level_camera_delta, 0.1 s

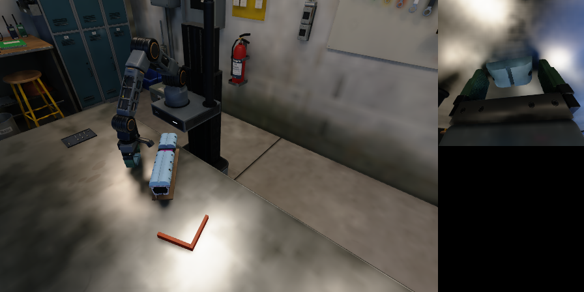R -390 697 789, -1 100 0, 6 0 -100, 94. Base. Camera 1476, 1 62 79, 100 -2 0

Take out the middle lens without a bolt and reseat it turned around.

R501502500500500499500 B500500500
